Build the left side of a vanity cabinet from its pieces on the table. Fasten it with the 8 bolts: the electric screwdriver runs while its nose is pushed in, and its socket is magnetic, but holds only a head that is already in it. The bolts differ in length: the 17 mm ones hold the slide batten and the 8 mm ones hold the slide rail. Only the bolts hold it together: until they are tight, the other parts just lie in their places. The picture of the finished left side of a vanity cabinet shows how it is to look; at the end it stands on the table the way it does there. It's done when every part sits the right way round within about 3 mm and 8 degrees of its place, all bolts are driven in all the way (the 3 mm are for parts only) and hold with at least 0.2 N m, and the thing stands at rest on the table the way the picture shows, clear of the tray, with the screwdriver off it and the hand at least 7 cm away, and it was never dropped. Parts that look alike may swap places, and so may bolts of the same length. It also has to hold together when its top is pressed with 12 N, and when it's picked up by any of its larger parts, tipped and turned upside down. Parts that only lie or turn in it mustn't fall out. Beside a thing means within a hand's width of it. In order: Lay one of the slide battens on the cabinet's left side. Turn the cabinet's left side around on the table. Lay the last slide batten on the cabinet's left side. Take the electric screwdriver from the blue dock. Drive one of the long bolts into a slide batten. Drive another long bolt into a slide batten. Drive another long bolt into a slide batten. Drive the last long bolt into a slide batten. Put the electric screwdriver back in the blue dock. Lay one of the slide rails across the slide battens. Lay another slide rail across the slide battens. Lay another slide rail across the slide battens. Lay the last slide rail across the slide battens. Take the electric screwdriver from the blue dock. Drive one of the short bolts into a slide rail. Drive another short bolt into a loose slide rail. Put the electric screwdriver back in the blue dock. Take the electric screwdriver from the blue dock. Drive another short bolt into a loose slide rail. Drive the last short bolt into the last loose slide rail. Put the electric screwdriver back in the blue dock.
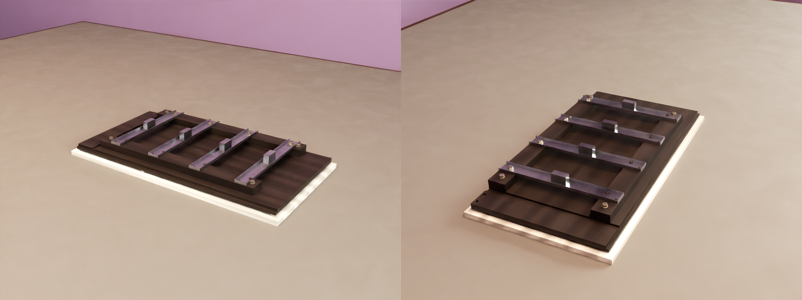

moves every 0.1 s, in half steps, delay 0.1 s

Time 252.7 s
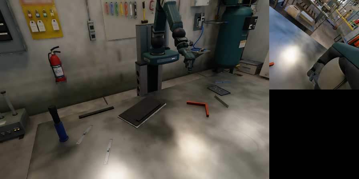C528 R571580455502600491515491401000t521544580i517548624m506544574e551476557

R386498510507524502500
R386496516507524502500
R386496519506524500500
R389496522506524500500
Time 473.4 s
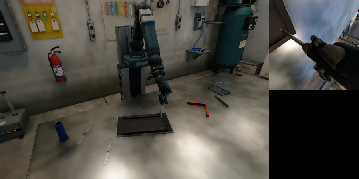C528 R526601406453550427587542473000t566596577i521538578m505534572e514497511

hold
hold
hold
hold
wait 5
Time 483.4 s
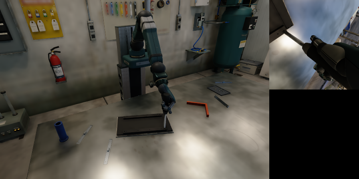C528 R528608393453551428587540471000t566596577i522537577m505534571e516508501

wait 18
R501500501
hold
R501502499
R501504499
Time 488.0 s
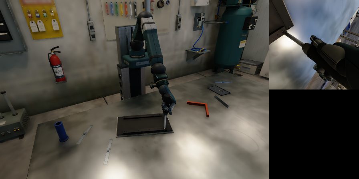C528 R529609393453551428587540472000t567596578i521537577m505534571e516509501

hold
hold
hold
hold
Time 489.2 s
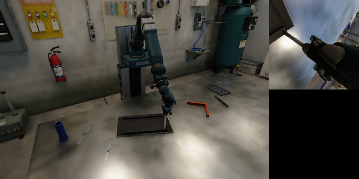C528 R529609393453551428587540472000t567596578i521537577m505534571e516509500

R497510500
hold
hold
hold
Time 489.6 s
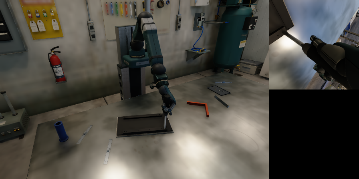C528 R529610393453551428587540472000t567596578i521536577m505534571e516510500

R497510500
hold
hold
R499510501
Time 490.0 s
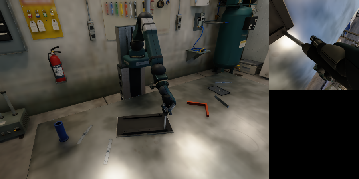C528 R529610393453551428587540472000t567596578i521536577m505534571e516510500

hold
hold
R497508500
hold
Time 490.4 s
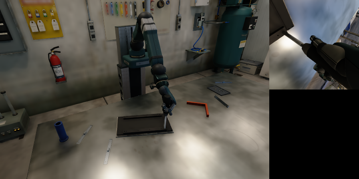C528 R529610393453551428587540472000t567595578i521536577m505534571e516510500

hold
hold
hold
hold
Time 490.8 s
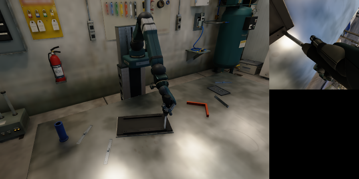C528 R529610393453551428587540472000t567595578i521536577m505534571e516510500

hold
hold
hold
R497510500
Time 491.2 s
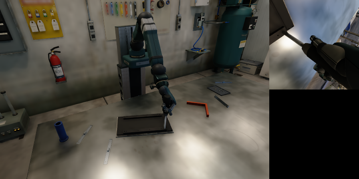C528 R529610393453551428587540472000t567595578i521536577m505534571e516510500

hold
hold
R496508501
Ri501500491
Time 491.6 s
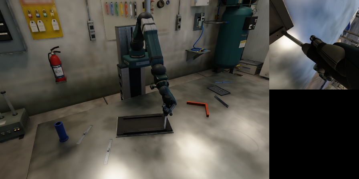C528 R530610392453551428587540472000t567595578i521536576m504534571e516510500

hold
hold
hold
hold
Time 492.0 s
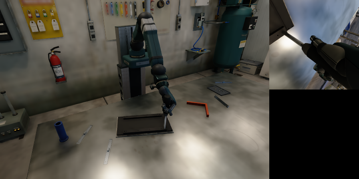C528 R529610393453551428587540472000t566596578i521536576m505534571e516510500

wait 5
R497506503
R499504501
R499500501
R500496500500500500500
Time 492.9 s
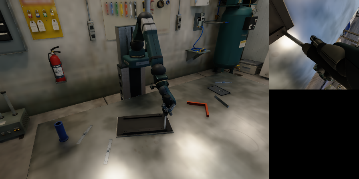C528 R529610393453551428587540472000t566596578i522536576m505534571e516510500

hold
hold
R500500503
hold
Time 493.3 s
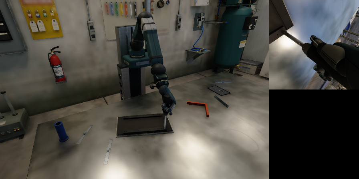C528 R529609393453551428587540472000t567596578i522536576m505534571e516509501

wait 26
R500498500
R504498499501498501500
R510496496504494504500
R519496494505488509500
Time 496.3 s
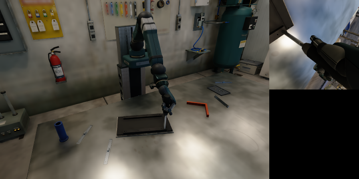C528 R530609392453551427587541472000t567596577i522536576m505534571e516510500

R527498494507482516500
R536498494508478520500
R541500492509474522500
R540502493509474522500
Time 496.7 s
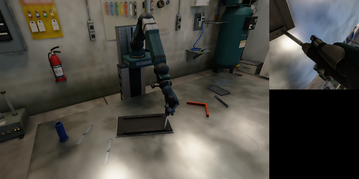C528 R536610390458548423583554488000t566596577i522536576m505534571e519512499

R538502497509472522500
R538504500509472522500m500503490
R540506501509472522500
R538508503509472522500
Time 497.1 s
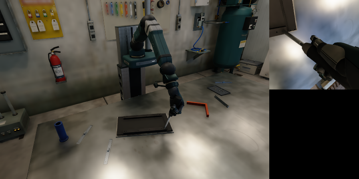C528 R544611389466547418574567507000t566596577i522536576m505534571e523515498

R537512507509470522500
R535514508511470520500
R534514510511470520500
R532512511509472519500
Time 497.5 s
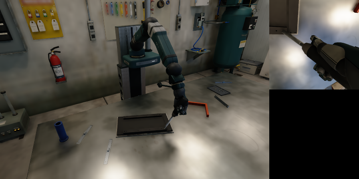C528 R551613390475547415562575524000t566596577i522536576m505534571e526519497

R529510514508474517500
R522508512507478513500
R515504508505484509500
R510500505504492504500
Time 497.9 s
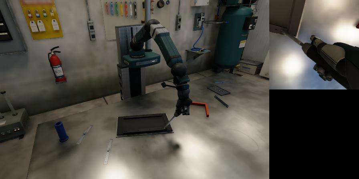C528 R557616392486549414547580538000t567596577i522536576m505534571e529521497

R506496503501496501500
R504492504
R504486504
R506480503
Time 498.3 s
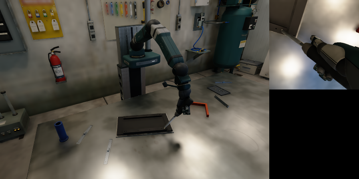C528 R558614393487549414545580539000t567596577i522536576m505534571e529520498

R504476502
R504480502
hold
R501498501501498501500
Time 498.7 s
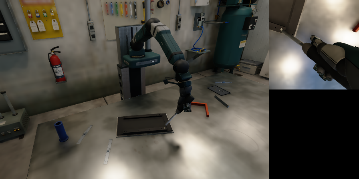C528 R559611393487549414545580539000t567596577i522536576m505534571e529519498

hold
hold
hold
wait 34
R513496505501500499500
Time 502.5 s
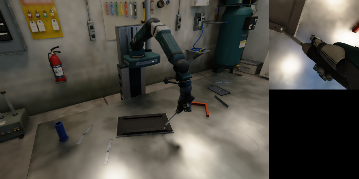C528 R559611393488549414545580540000t567596577i522536576m505534571e529519498

R534494513500500497500
R560494523497498494500
R581492534497496494500
R591490539497494491500
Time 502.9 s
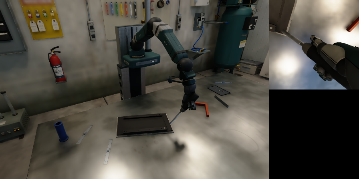C528 R573610398491549413547579539000t567596577i522536576m505534571e533518501

R593490542497494491500
R593490547499494490500
R594490554499494490500
R593490558499494490500
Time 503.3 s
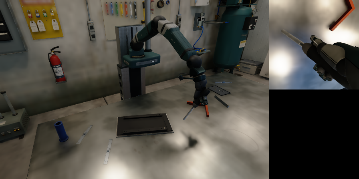C528 R592608408498547412551576539000t567596577i522536576m505534571e540516506

R587490561500494492500
R583490562502494490500
R580492565500494489500
R580494568500494489500
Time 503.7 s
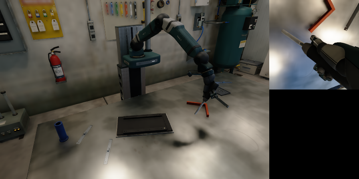C528 R607607418503547412554573541000t567596577i522536576m505534571e547513512

R578490566502494490500
R577490568502494490500
R575492575502494490500
R571492582503494489500
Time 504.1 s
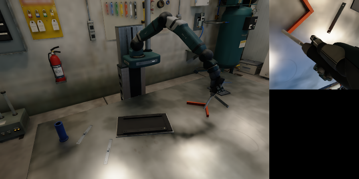C528 R625605434511546412558569544000t567596577i522536576m505534571e552511518

R568490582503494489500
R565492582503494489500
R564494583505494490500
R562494587505492490500
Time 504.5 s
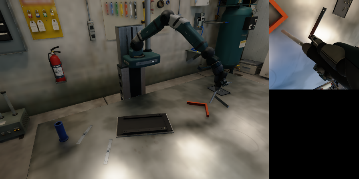C528 R638604451518547414562563547000t567596577i522536576m505534571e556508526

R558496588503492489500
R552496588505494490500
R545494586505494490500
R544494588505494490500
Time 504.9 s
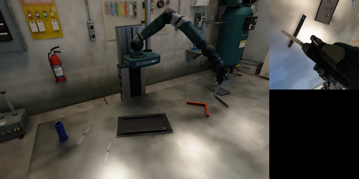C528 R647603466525547415564558551000t567596577i522536576m505534571e559506533

R542498592506494489500
R543500594506492489500
R541502593507492490500
R536498595507492490500
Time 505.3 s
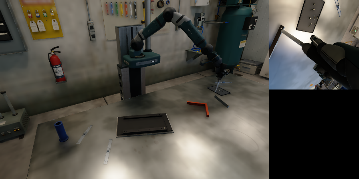C528 R657604487533548419566550556000t567596577i522536576m505534571e562504540

R531496594507492490500
R529494596507492490500
R528496597509492492500
R522506591509494492500
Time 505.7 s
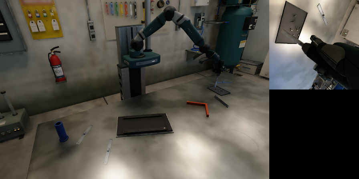C528 R663603506540549423566543562000t567596577i522536576m505534571e564502548

R517520580509494492500
R511534558506496495500
R507540529
R504532510
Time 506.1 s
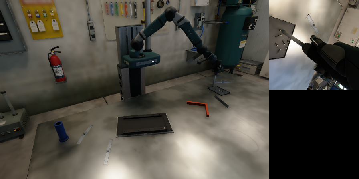C528 R666610515544550425566539564000t567596577i522536576m505534571e567505551

R501514504
hold
hold
hold
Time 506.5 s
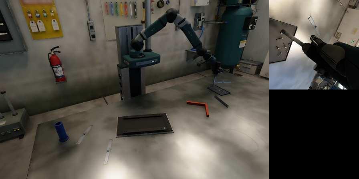C528 R666611515544550425566539565000t567596577i522536576m505534571e568506551

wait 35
R503498492
R506498478500504500500
R508504473
R505510482
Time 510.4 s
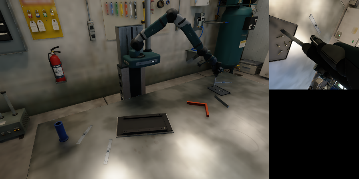C528 R667611512543550425567539563000t567596577i522536576m505534571e569508550

R502514493501502501500
R500514497
R500512500
R500508503
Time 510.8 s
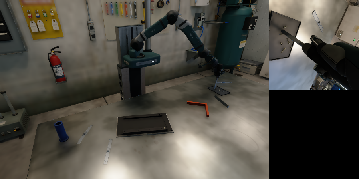C528 R667614510542550424567539563000t567596577i522536576m505534571e570510549

hold
R500504503
hold
R499504501i500500491
hold
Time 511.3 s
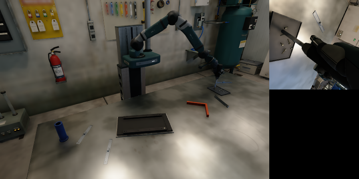C528 R667615510542550424567539563000t567596577i522535575m505534571e570510549

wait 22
R500500500
R501490499
R506480500501500499500
R510486499
R513500499
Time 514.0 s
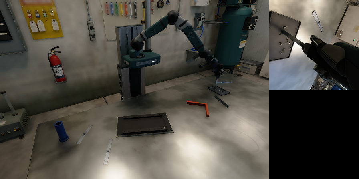C528 R668613510542550424568538563000t567596577i522535576m505534571e570510549

R510508499
R506504503500498500500
R507500510
R515498516500496500500
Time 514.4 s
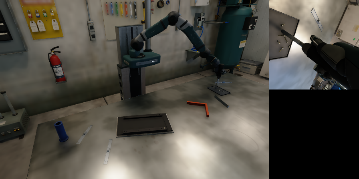C528 R670614510542550424567538563000t567596577i522535576m505534571e571512549

R523498519
R525498524501496501500
R520498522501496501500
R518496519501496499500
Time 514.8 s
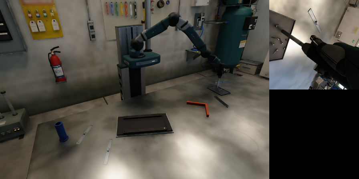C528 R675614514544550426565539565000t567596577i522535576m505534571e573514550

R511498515
R508500512
R505500509501498501500
R505498509
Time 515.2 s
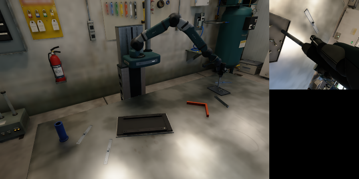C528 R677614516545550426565538566000t567596577i522535576m505534571e574515551

hold
R501494504
R499486501
R497482506
